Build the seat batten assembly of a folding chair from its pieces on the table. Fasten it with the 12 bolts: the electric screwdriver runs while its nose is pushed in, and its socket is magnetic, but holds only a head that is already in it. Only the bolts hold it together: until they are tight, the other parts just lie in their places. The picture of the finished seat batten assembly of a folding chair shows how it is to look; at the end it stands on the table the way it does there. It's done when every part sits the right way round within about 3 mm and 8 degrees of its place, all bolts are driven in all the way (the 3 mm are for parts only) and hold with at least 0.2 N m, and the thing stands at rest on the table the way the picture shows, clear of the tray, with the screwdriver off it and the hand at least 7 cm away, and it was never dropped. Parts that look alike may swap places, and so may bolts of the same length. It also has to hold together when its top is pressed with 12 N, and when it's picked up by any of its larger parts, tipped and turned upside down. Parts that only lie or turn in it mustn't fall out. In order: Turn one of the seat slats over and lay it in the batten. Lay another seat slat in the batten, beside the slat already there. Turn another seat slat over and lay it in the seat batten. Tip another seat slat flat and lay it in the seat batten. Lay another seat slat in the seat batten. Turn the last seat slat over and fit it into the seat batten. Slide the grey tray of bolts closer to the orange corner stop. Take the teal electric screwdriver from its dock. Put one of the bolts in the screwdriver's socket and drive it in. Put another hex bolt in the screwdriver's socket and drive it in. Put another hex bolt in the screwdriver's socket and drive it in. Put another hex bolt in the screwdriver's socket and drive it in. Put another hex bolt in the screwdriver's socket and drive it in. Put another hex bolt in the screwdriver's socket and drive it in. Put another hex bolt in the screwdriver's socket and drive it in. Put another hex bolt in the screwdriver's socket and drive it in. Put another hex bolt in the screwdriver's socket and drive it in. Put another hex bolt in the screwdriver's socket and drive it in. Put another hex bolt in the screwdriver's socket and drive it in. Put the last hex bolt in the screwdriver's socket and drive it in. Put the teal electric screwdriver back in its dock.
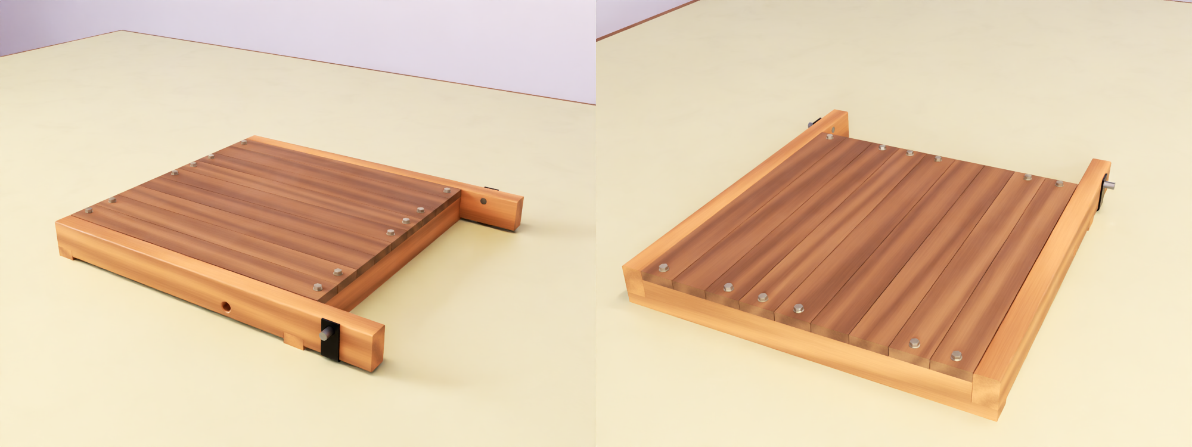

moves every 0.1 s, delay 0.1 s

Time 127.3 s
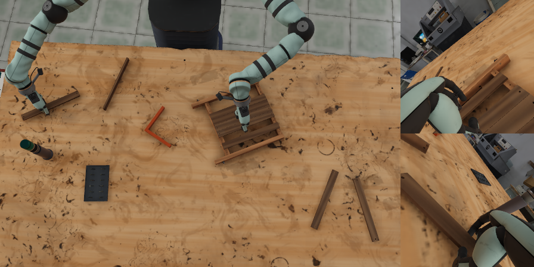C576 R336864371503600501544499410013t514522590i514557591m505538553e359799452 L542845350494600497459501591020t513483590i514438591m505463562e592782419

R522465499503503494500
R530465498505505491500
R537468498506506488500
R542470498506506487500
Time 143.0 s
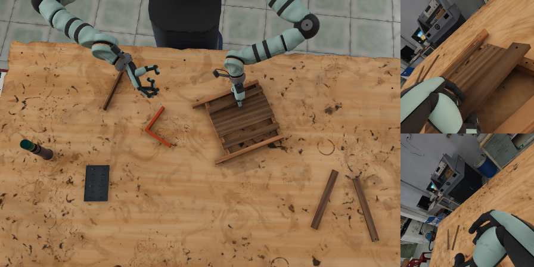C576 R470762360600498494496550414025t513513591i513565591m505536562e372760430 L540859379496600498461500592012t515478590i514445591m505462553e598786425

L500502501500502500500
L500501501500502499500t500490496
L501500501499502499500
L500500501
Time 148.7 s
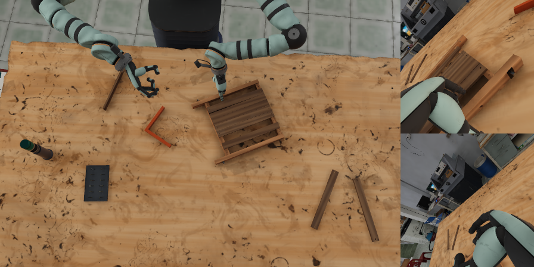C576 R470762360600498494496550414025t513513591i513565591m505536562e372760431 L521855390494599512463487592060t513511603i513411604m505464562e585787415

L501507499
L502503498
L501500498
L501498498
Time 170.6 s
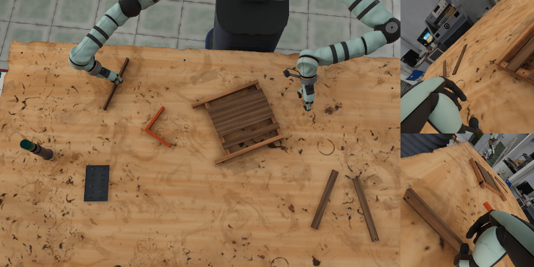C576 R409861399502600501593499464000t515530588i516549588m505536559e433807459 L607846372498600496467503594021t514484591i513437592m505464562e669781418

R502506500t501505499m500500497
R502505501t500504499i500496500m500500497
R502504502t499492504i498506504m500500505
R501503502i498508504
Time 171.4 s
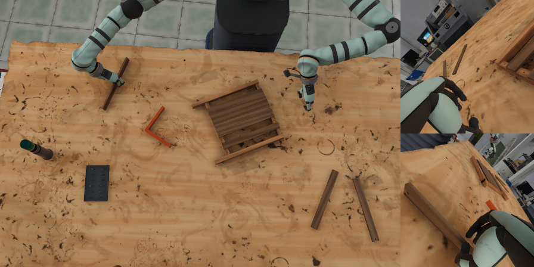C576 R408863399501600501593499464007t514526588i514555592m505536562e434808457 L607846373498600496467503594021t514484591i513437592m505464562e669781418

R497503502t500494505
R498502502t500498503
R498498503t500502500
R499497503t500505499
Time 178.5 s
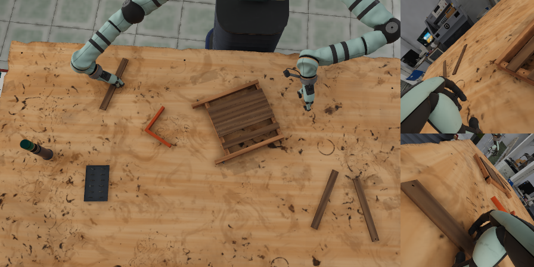C576 R406869400501600501593499464022t514515590i514563591m506536563e436808453 L607846373498600496467504594021t514484591i513437592m505464562e669781418

Rt500501500
Rt500500501
Rt500504500i500496501
Rt500504500
R501501502i500496501
Rt500503500i500496501
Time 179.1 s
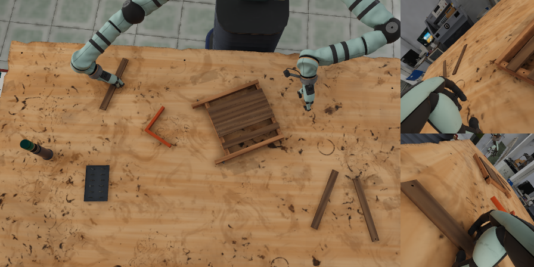C576 R407869399501600501593499464017t514518590i514560591m506536563e436808452 L607846372498600496467503594021t514484591i513437592m505464562e669781418

Ri500496501
Rt501503500i501496501
Rt501503500i501496501
Rt500499500i500500501
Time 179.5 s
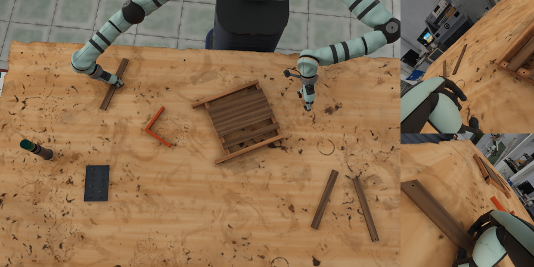C576 R407869399501600501593499464014t514520590i515557591m506536562e436808452 L607846372498600496467503594021t514484591i513437592m505464562e669781418

Rt500503499i500496499m500500498
Rt500508497i501492497m500500497
Rt501511497i502490496
Rm500500497
Rt501511496i502489496m500500497
hold
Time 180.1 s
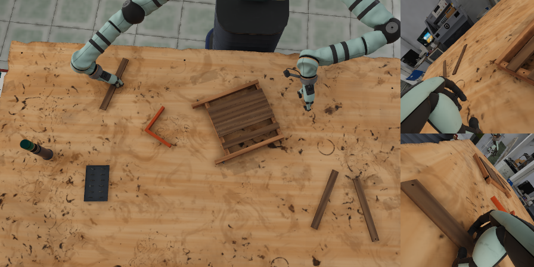C576 R406869399501600501593499464012t514521590i515557591m506536558e436808452 L607846372498600496467503594021t514484591i513437592m505464562e669781418

Rm500500497
hold
Rm500500497
hold
Rm500501498
hold
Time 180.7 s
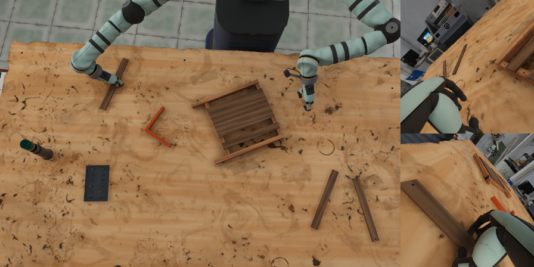C576 R406869399501600501593499464013t514522590i515557591m506537553e436808452 L607846372498600496467503594021t514484591i513437592m505464562e669781418

Rm500501499
R501500502
R502499502
R502494502
R502486502
R505479501
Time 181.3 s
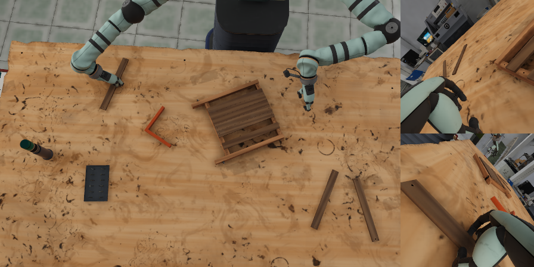C576 R407868400501600501593499464013t514522590i515557591m506538553e435808455 L607846372498600496467503594021t514484591i513437592m505464562e669781418

R510475498500501500500
R517475493500503500500
R524476488500505500500
R532479483500507499500
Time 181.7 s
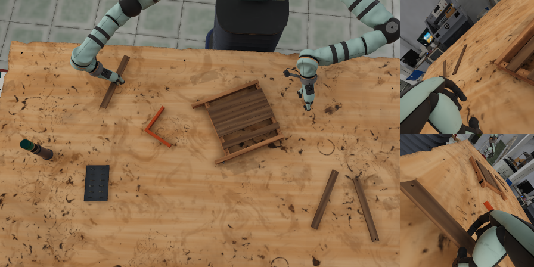C576 R412858397500600502592500462013t514522590i515557591m506538553e432807463 L607846372498600496467504594021t514484591i513437592m505464562e669781418

R540482479501509499500
R545484478501509499500
R547485479500509499500
R547487480500509499500
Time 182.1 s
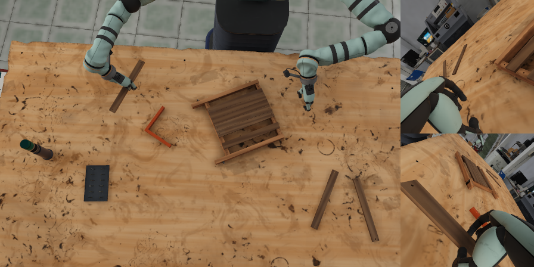C576 R429851388501600504587501450013t514522590i515557591m506538553e432808465 L607846372498600496467503594021t514484591i513437592m505464562e669781418

R547489481501510499500
R548492485501510499500
R550494489500509499500e506510494
R552495493500509499500
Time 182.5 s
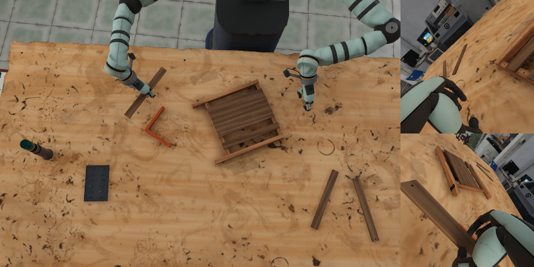C576 R450847380501600506579502438013t514522590i515557591m506538553e433811463 L607846372498600496467503594021t514484591i513437592m505464562e669781418

R553496496500509499500i501488495
R554497498500509499500
R554498498501509500500e511510486
R554498498501509500500
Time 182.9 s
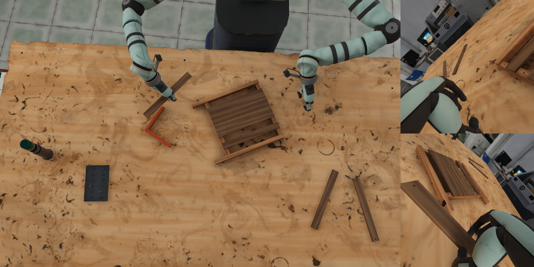C576 R474847379502600507569503428012t514522590i514556591m506538553e436814459 L607846372498600496467504594021t514484591i513437592m505464562e669781418

R553497500500509499500i502489495
R551496504500509499500
R550495509501509499500e515511482
R548495514501509500500t501510496
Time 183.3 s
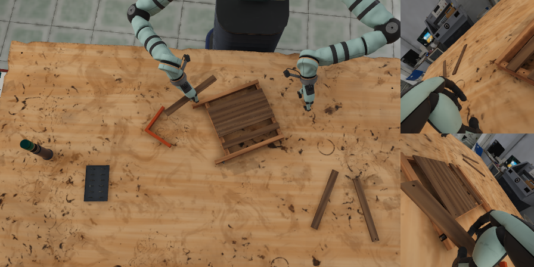C576 R497846379503600508558504419012t514522590i514556591m506538553e442818451 L607846372498600496467503594021t514484591i513437592m505464562e669781418

R547495517501509500500
R548495520501509499500e521511482
R548495522501509499500
R544495520501508499500
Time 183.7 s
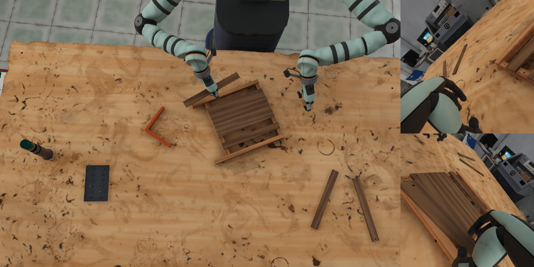C576 R518845387504600509546506412012t514522590i514556591m506538553e451822443 L607846372498600496467503594021t514484591i513437592m505464562e669781418

R537496516501507499500
R528496512501505500500
R517496508501503500500
R508497504
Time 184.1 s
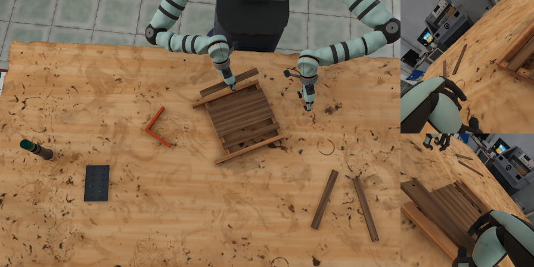C576 R533843393505599510538507408012t514522590i514556591m506538553e459824436 L607846372498600496467503594021t514484591i513437592m505464562e669781418

R503498502
hold
hold
hold
hold
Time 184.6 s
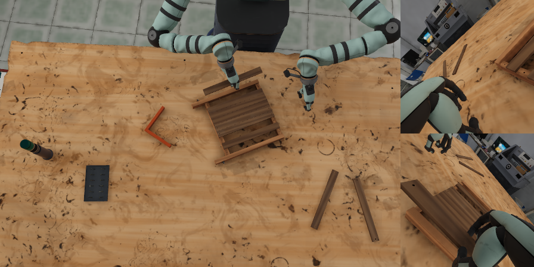C576 R535843393506599510537507408012t514522590i514556591m506538553e460824435 L607846372498600496467503594021t514484591i513437592m505464562e669781418

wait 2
R500498501500501500500
hold
Rt500510496
hold
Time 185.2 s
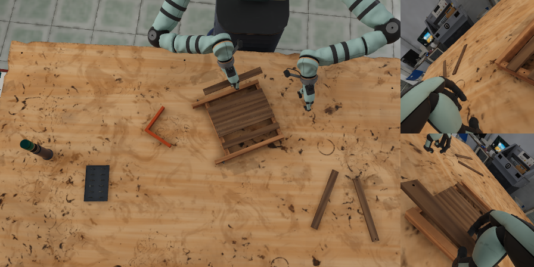C576 R535843393506599510537507407012t514522590i514556591m506538553e460824435 L607846372498600496467503594021t514484591i513437592m505464562e669781418

hold
hold
hold
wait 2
R500500500499500500500
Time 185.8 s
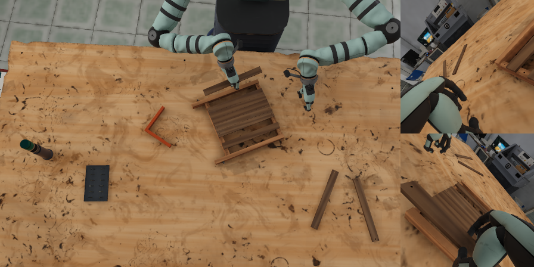C576 R535843393506599510537507407012t514522590i514556591m506538553e460824435 L607846372498600496467503594021t514484591i513437592m505464562e669781418

R501505496495500498500
R502510491491499496500
R504515487487499495500
R505518485485500494500
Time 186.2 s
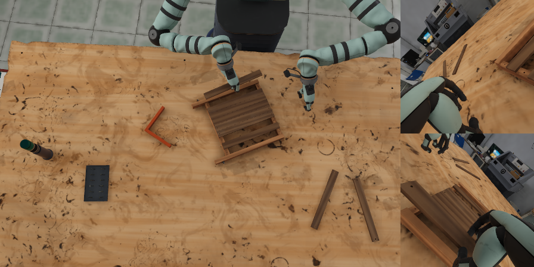C576 R536848389510599498537494407012t513522590i514556591m506538553e460829441 L607846372498600496467503594021t514484591i513437592m505464562e669781418

R504517488488500495500
R503514493492499496500
R502511497
R500509500
